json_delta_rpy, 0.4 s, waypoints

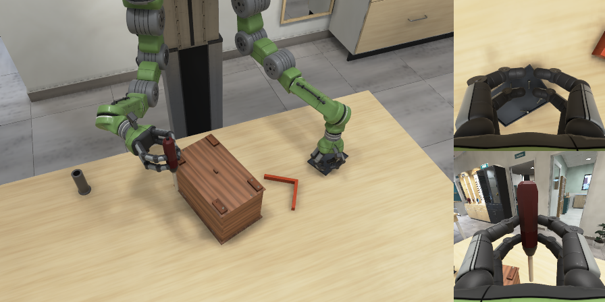R 679 -276 1197, 87 50 7, 50 -87 -3, 23, tips 18 -20 145, 18 19 145, -18 19 145, -18 -20 145. L 596 332 791, 17 -5 -98, -26 -97 0, 10, tips 18 13 131, 18 -13 130, -18 -14 131, -18 13 130. Base. Camera 1341 -361 1988, -61 23 -76, 34 94 0

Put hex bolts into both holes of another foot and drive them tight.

{"right": {"position": {"x": -0.3, "y": 0.1, "z": 0.7}, "grip": 0.06, "thumb": {"thumb_x": 0.0, "thumb_y": 22.8, "thumb_z": -10.8}, "index": {"index_x": 0.0, "index_y": -34.0, "index_z": -18.0}, "middle": {"middle_x": 0.0, "middle_y": -34.4, "middle_z": -18.4}, "ring": {"ring_x": 0.0, "ring_y": 33.8, "ring_z": -16.8}}, "left": {"position": {"x": 0.1, "y": 0.1, "z": -6.3}, "index": {"index_x": 0.0, "index_y": 0.1, "index_z": 0.1}, "middle": {"middle_x": 0.0, "middle_y": -0.1, "middle_z": 0.0}, "ring": {"ring_x": 0.0, "ring_y": 0.4, "ring_z": 0.3}}, "base": {"forward": 0.1, "left": 0.0, "turn_left": 0.0}}
